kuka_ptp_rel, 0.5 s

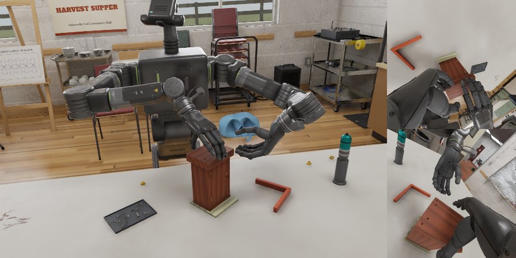R joints 94 21 -86 108 56 -67 55, 474 68 199, 9 6 -99, 78 61 11, 96, tips 15 -20 119, 21 113 121, 4 114 121, -13 114 117, -28 110 98. L joints 75 39 -54 66 118 -102 94, 510 161 238, -43 -90 -5, -8 -2 100, 44, tips 15 -18 124, 21 -76 125, 4 -76 125, -13 -77 122, -28 -79 109. Torso joints 247. Base. Camera 1331 -71 654, -91 10 -40, 13 99 -5

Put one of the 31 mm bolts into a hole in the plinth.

R: PTP_REL {A1 1.95, A2 -0.13, A3 1.90, A4 -0.47, A5 3.00, A6 -1.53, A7 -1.27}
L: GRIP(44.0)
